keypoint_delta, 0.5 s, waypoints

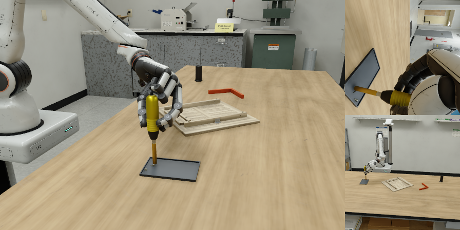R -54 277 713, -22 59 -77, 96 -1 -28, 26, tips 22 42 176, 33 91 178, 9 89 178, -14 61 79, -32 60 72. Base. Camera 1167, 0 34 94, 100 1 0

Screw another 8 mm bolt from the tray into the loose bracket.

R501500492515499496486499504t500510498i499495499m500495498r500500500l501500500 B500500500
